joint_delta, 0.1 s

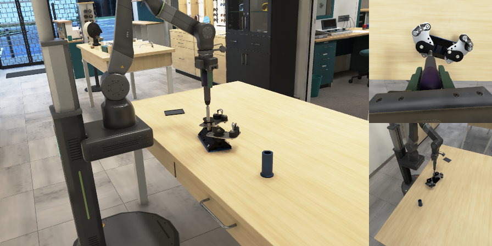R joints 10 22 100 0 59 -17, 436 -135 264, 0 0 -100, 11 -99 0, 35. Torso joints 480. Base. Camera -254 -1373 619, 39 85 -35, 90 -44 -7

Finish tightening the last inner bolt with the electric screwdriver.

R502502502501496498490
